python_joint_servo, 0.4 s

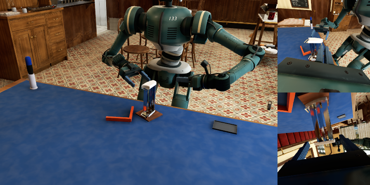R joints 6 33 -31 126 62 -44 151, 381 -13 169, 38 86 -34, -91 40 0, 100. L joints 46 66 -61 93 -26 76 -108, 392 199 229, -21 -96 -19, -96 24 -17, 5. Torso joints 404. Base. Camera 1423 457 670, -81 -37 -44, -42 91 1
right.servo_j([0.098, 0.583, -0.547, 2.200, 1.086, -0.769, 2.640])
right.gripper.move(0.100)
left.servo_j([0.809, 1.148, -1.061, 1.630, -0.457, 1.324, -1.888])
left.gripper.move(0.005)
torso.move(0.404)
base.move(0.000, 0.000, 0.000)

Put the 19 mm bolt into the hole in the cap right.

right.servo_j([0.146, 0.457, -0.613, 2.109, 0.984, -0.777, 2.659])
left.servo_j([0.753, 0.955, -1.079, 1.652, -0.253, 1.140, -1.862])
left.gripper.move(0.000)
torso.move(0.402)
